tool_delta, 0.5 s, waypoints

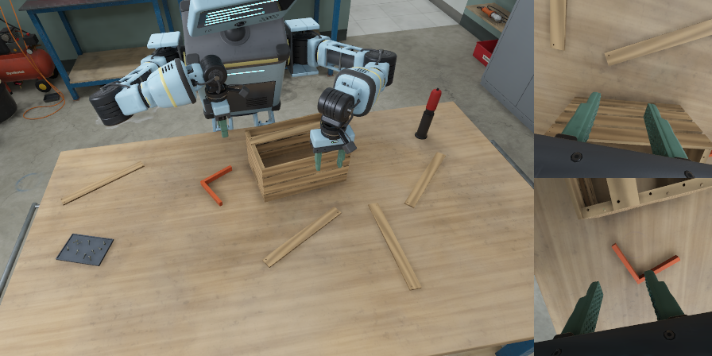R -178 711 903, -1 100 0, 29 0 -96, 52. L 149 715 721, 0 100 0, -99 0 -16, 54. Base. Camera 931, -3 73 69, 100 4 0

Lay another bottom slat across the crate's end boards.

R312461472500499500500 L544360626501500498500
